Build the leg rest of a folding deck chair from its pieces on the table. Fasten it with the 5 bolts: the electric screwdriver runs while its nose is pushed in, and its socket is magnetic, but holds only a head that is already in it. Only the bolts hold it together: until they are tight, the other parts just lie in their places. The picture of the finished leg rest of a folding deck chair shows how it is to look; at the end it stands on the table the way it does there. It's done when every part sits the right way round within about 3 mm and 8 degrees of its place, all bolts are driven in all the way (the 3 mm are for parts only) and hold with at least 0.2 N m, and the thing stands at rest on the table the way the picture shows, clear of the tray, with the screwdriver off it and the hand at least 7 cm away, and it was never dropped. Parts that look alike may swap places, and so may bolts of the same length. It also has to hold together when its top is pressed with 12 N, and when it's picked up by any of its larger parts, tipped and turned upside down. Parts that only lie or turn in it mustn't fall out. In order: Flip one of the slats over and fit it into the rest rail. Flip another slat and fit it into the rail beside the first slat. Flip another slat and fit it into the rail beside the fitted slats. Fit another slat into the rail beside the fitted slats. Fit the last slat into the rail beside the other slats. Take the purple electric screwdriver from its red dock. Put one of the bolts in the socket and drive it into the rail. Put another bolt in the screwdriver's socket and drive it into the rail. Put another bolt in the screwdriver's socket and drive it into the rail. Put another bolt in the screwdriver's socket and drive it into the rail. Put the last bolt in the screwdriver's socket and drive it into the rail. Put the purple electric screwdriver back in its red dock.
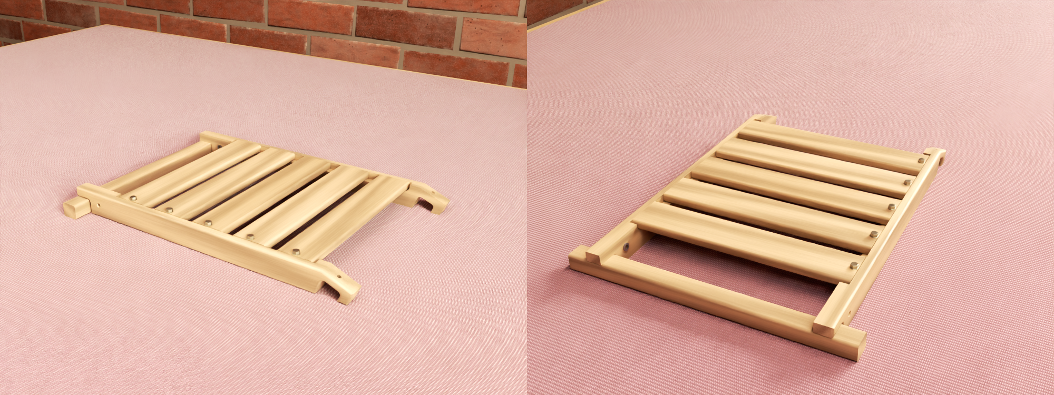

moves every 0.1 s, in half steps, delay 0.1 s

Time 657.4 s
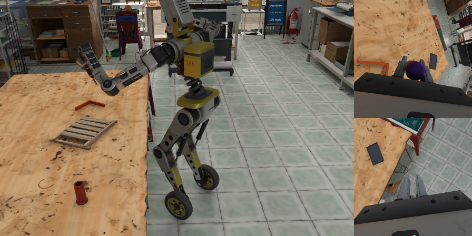C528 R483656833470590530573501569016e565631830 L354666737473570566557456569032e407666653

R462500489500492500500 L491498449500490500500 B500500487
R460500489500490500500 L491498449500490500500 B497500496
R464500491500492500500 L494498452500492498500 B488500500
R477498491500494500500 L497496464 B475500501
R491496493 L501494478500496500500 B461500500
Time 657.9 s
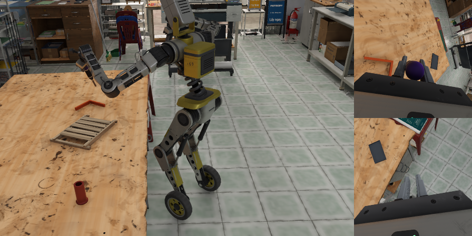C528 R480657830469591529570501572016e562633830 L355666728471570565553455572032e409665646

R497498496 L503496490 B450500500
B443500501
R500498498 L502496498502500502500 B439500501
B439500501
B443500500
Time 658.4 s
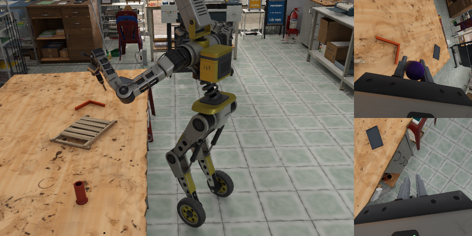C528 R501656811469591528569501573016e580633814 L378666708469570565552455573032e431665627

B451500500
R500502502 L498500502 B461500501
R498502502 L498500500 B473500501
B487500500
R496502501500498500500 L498500500 B497500505
